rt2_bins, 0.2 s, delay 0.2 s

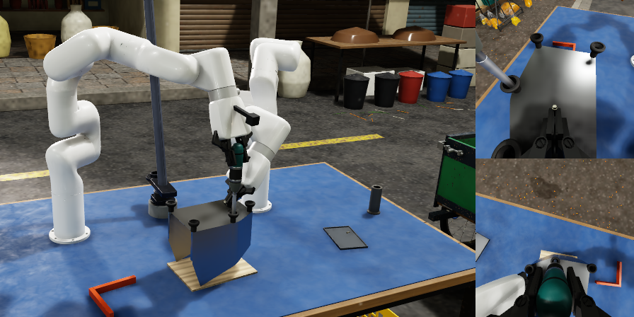R 476 40 372, 37 11 -92, 28 -96 -1, 34. L 389 75 206, 25 -67 -70, -94 -34 0, 2. Camera 1766 -600 882, -84 42 -34, 43 90 5

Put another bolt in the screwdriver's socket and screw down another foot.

0 129 128 127 128 128 128 254 128 128 128 128 128 128 255
